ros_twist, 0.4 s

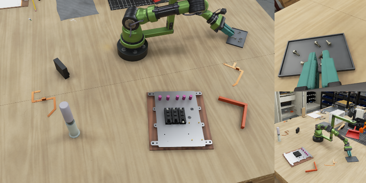R 28 573 33, 52 71 -47, 81 -59 0, 12. Camera 1047 -240 1033, -59 15 -79, 24 97 0

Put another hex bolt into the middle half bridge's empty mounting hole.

twist: {linear: {x: 0.002, y: 0.002, z: -0.019}, angular: {x: 0.00, y: 0.00, z: 0.01}}
gripper: {position: 0.012}
